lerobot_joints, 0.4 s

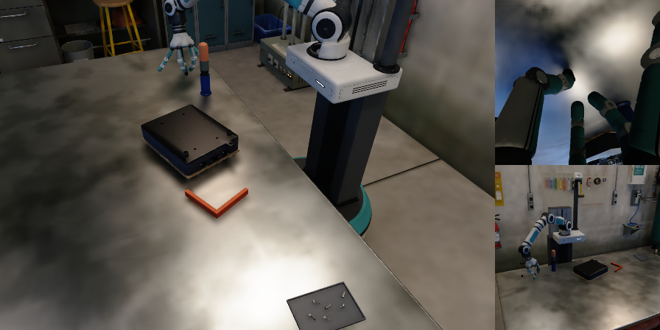R joints 53 59 67 14 72 -149, 464 -446 36, 0 37 -93, 1 93 37, 27, tips 0 -21 146, 112 -36 130, 13 18 146, -13 18 147, -111 -36 131. Torso joints 623. Base. Camera 875 1030 773, -34 -68 -65, -91 42 2
{"j1.pos": 53.1, "j2.pos": 59.0, "j3.pos": 67.2, "j4.pos": 13.9, "j5.pos": 71.9, "j6.pos": -149.0, "grip.pos": 17, "thumb_x.pos": 0.0, "thumb_y.pos": -21.1, "thumb_z.pos": 146.1, "index_x.pos": 111.8, "index_y.pos": -36.2, "index_z.pos": 130.2, "middle_x.pos": 12.9, "middle_y.pos": 17.9, "middle_z.pos": 146.3, "ring_x.pos": -12.9, "ring_y.pos": 17.7, "ring_z.pos": 146.6, "little_x.pos": -111.4, "little_y.pos": -36.1, "little_z.pos": 130.5, "t1.pos": 622.8, "forward.pos": 0.0, "left.pos": 0.0, "turn_left.pos": 0.0}

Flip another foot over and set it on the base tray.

{"j1.pos": 53.2, "j2.pos": 59.3, "j3.pos": 67.1, "j4.pos": 14.0, "j5.pos": 71.8, "j6.pos": -149.2, "grip.pos": 19, "thumb_x.pos": 0.0, "thumb_y.pos": -23.8, "thumb_z.pos": 147.5, "index_x.pos": 113.8, "index_y.pos": -36.9, "index_z.pos": 128.1, "middle_x.pos": 12.1, "middle_y.pos": 17.2, "middle_z.pos": 146.4, "ring_x.pos": -12.8, "ring_y.pos": 17.4, "ring_z.pos": 146.5, "little_x.pos": -113.6, "little_y.pos": -36.9, "little_z.pos": 128.3, "t1.pos": 622.6, "forward.pos": -0.1, "left.pos": 0.1, "turn_left.pos": 0.0}
